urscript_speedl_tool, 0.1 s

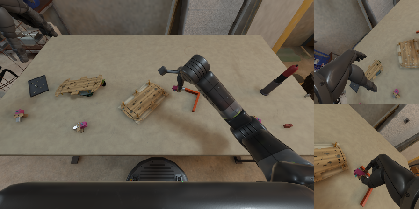R 112 468 403, 1 100 0, 6 0 100, 10, tips 16 29 124, 15 64 125, 7 45 63, -10 43 56, -22 42 51. L -327 201 321, 0 100 0, -18 0 -98, 96, tips 15 12 123, 21 -106 124, 4 -106 125, -13 -107 122, -28 -104 102. Base. Head 0 55. Camera 587, 0 85 53, 100 0 0

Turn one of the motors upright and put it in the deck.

speedl(in_tool([0.225, -0.012, 0.005, 0.00, 0.02, -0.75]), a=5) # right
rq_move(255) # right
set_thumb([0.000, 0.000, 0.000]) # right
set_index([0.000, 0.000, 0.000]) # right
set_middle([0.000, 0.000, 0.000]) # right
set_ring([0.000, 0.000, 0.000]) # right
set_little([0.000, 0.000, 0.000]) # right
speedl(in_tool([0.000, 0.000, 0.000, 0.00, 0.00, 0.00]), a=5) # left
rq_move(0) # left
set_thumb([0.000, 0.000, 0.000]) # left
set_index([0.000, 0.000, 0.000]) # left
set_middle([0.000, 0.000, 0.000]) # left
set_ring([0.000, 0.000, 0.000]) # left
set_little([0.000, 0.000, 0.000]) # left
set_base([0.000, 0.000, 0.00])
set_head([0.00, 0.00])
